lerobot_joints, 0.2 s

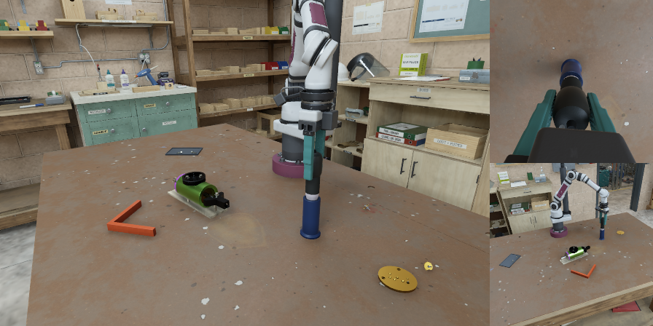R joints -54 28 96 -18 65 -74, 244 337 163, 0 0 -100, 94 35 0, 37. Camera 679 774 408, -48 -80 -35, -85 52 -3
{"j1.pos": -54.2, "j2.pos": 28.2, "j3.pos": 96.5, "j4.pos": -17.6, "j5.pos": 64.9, "j6.pos": -73.6, "grip.pos": 47}

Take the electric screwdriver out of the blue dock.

{"j1.pos": -54.2, "j2.pos": 28.2, "j3.pos": 96.4, "j4.pos": -17.7, "j5.pos": 65.0, "j6.pos": -73.6, "grip.pos": 34}
